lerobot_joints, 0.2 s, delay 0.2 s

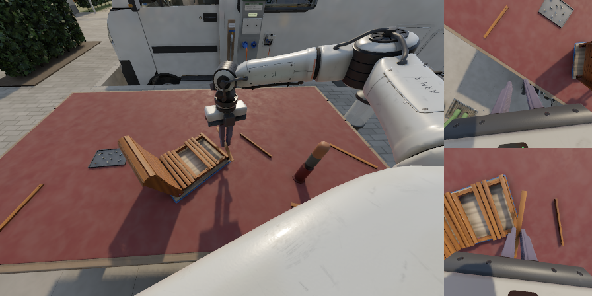R joints 98 40 -109 93 -85 76 59, 494 -212 99, 0 0 -100, -13 -99 0, 12. L joints 136 73 -121 112 -73 98 56, 380 373 258, 0 0 -100, 34 -94 0, 32. Torso joints 333. Base. Head -25 50. Camera 140 -33 538, 58 -27 -77, -42 -91 0
{"right_j1.pos": 98.1, "right_j2.pos": 40.3, "right_j3.pos": -108.6, "right_j4.pos": 93.5, "right_j5.pos": -84.6, "right_j6.pos": 76.5, "right_j7.pos": 59.2, "right_grip.pos": 10, "left_j1.pos": 136.4, "left_j2.pos": 73.1, "left_j3.pos": -121.0, "left_j4.pos": 111.8, "left_j5.pos": -73.4, "left_j6.pos": 98.4, "left_j7.pos": 56.3, "left_grip.pos": 25, "t1.pos": 333.4, "forward.pos": 0.0, "left.pos": 0.0, "turn_left.pos": 0.0, "pan.pos": -25.0, "tilt.pos": 50.0}

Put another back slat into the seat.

{"right_j1.pos": 95.2, "right_j2.pos": 25.8, "right_j3.pos": -106.2, "right_j4.pos": 85.8, "right_j5.pos": -84.2, "right_j6.pos": 76.3, "right_j7.pos": 50.5, "right_grip.pos": 7, "left_j1.pos": 136.1, "left_j2.pos": 73.4, "left_j3.pos": -121.2, "left_j4.pos": 112.0, "left_j5.pos": -73.7, "left_j6.pos": 98.0, "left_j7.pos": 56.3, "left_grip.pos": 25, "t1.pos": 337.1, "forward.pos": 0.0, "left.pos": 0.0, "turn_left.pos": 0.0, "pan.pos": -24.9, "tilt.pos": 50.0}
